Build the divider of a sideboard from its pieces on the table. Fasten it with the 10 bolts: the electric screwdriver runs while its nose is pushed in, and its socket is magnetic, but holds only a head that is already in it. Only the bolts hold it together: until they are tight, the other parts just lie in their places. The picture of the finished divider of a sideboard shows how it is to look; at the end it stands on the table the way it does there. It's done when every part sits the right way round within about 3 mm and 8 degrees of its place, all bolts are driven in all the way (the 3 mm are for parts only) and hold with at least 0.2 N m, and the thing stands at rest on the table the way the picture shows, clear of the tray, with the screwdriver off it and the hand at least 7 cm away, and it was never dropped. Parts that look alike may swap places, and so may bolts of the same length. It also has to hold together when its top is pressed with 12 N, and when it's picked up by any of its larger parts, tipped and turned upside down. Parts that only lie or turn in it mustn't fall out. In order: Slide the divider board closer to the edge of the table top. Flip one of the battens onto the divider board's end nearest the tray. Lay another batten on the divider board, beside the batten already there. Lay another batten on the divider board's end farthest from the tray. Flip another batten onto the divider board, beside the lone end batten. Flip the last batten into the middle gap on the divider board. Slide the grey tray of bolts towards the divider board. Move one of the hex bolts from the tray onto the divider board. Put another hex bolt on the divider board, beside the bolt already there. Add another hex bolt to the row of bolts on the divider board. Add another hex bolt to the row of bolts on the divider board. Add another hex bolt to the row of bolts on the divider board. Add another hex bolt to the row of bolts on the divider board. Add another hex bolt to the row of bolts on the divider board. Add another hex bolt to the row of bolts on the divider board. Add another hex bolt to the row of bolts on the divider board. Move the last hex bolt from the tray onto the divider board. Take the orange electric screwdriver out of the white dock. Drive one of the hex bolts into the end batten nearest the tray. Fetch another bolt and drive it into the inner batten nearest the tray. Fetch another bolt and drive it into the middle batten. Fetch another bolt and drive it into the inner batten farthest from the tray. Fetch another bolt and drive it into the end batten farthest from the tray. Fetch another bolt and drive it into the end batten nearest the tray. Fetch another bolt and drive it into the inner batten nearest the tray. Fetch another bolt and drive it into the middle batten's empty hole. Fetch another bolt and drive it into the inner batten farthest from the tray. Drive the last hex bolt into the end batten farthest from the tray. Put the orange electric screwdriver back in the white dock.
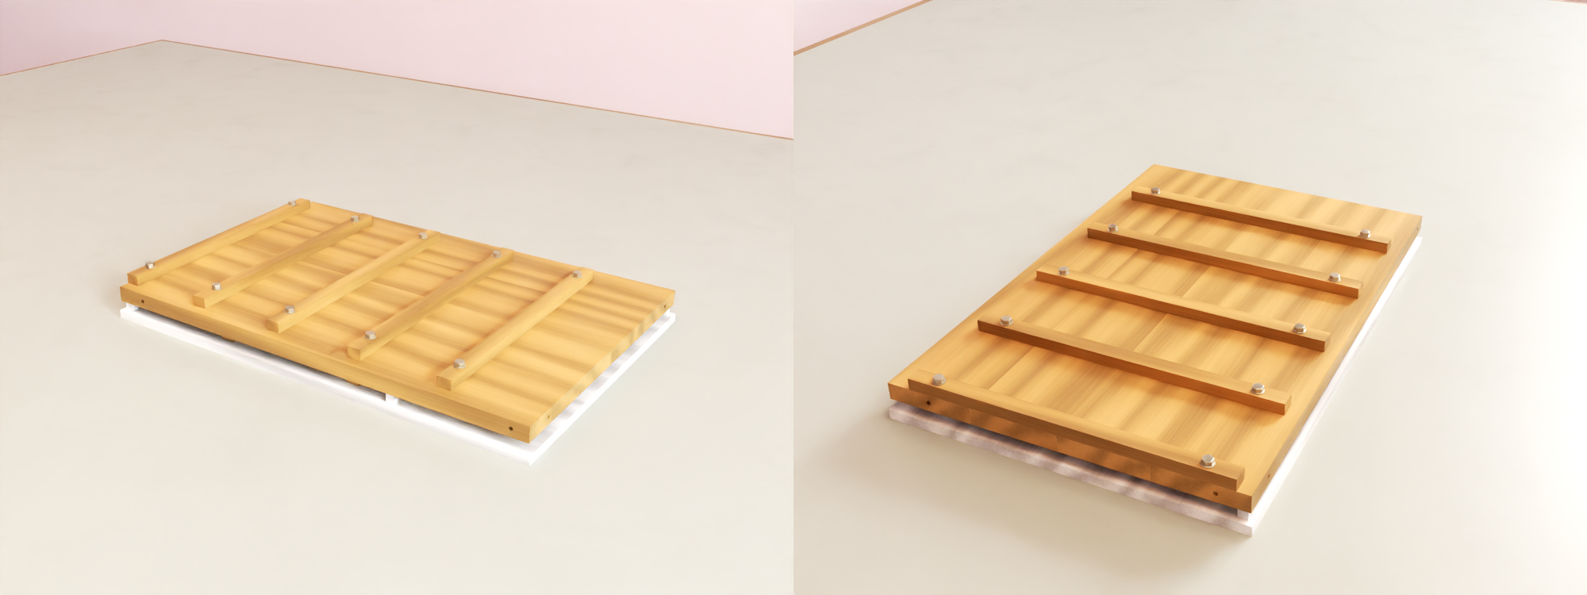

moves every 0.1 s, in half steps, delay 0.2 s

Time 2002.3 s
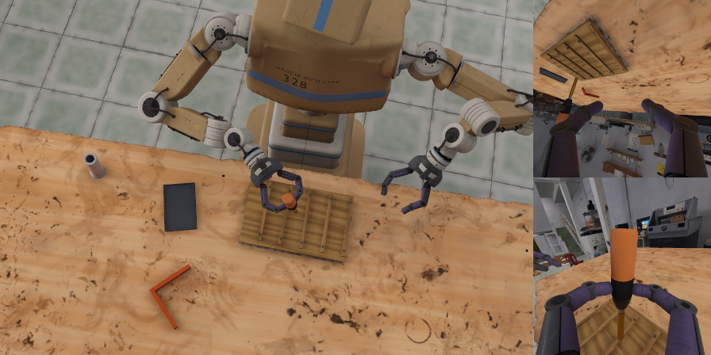C568 R527885383561507421422522442023t500480630i500519630e433892462 L597884385443568454574517435056t500537646i500464646e682855438

R494494501498500501500 L500494500495506494500
L499496503
hold
hold
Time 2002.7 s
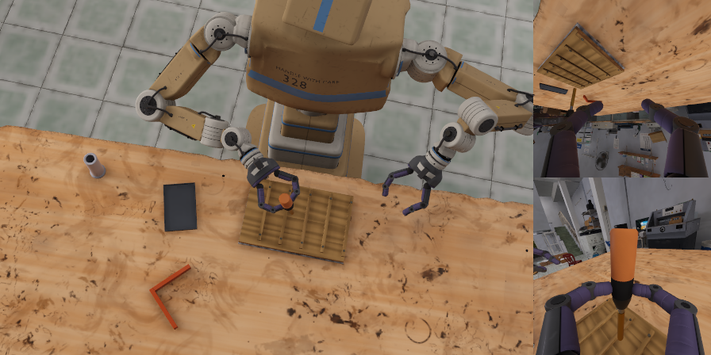C568 R526885383560508421421521442023t500480630i500519630e432891462 L597884384446570453569505428056t500537646i500464646e681852436

L499498503499500498500
R494496501 L500496500494506492500e495490494
R487494500t500515491 L501494497487516482500e493480490
R482492500499502503500e489490501 L501494497481520476500e493476490
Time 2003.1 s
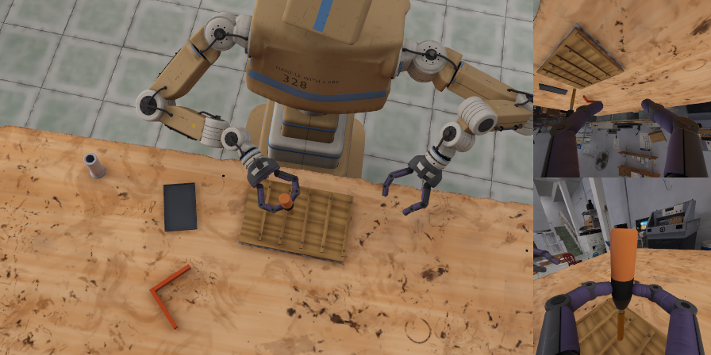C568 R526885383560508421421521442023t500480630i500519630e432891462 L597884384447570452569503428056t500537646i500464646e681852436

R481494498497502504500 L502496495480520474500e492478488
R482492496e488492499 L504492494481520476500
R483490497498500501500 L503490496481520476500
R482490500499502503500 L502496499481520476500e491478491
